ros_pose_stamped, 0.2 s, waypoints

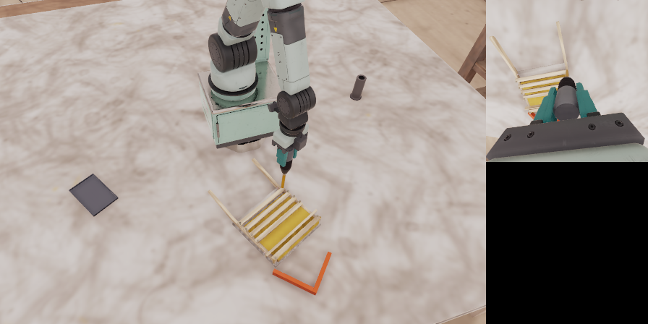R 303 44 194, -1 0 -100, -43 90 0, 36. Camera 901 -280 1010, -59 19 -78, 30 95 0
pose: {position: {x: 0.3033, y: 0.0435, z: 0.1943}, orientation: {x: 0.220, y: -0.976, z: -0.001, w: 0.007}}
gripper: {position: 0.0360}

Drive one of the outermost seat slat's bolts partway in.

pose: {position: {x: 0.3036, y: 0.0445, z: 0.1890}, orientation: {x: 0.220, y: -0.976, z: 0.000, w: 0.006}}
gripper: {position: 0.0002}
